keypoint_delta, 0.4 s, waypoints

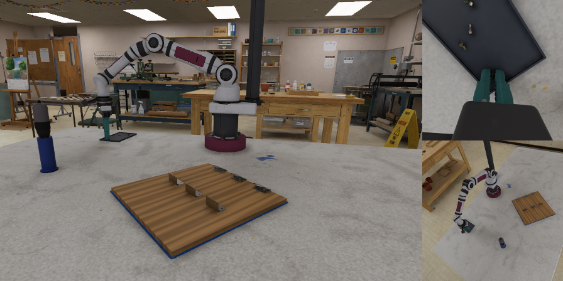R -456 278 1103, 0 100 0, 53 0 -85, 6. Camera 295, 0 26 97, 100 -2 0

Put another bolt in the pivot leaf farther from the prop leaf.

R508497505505500498500500505
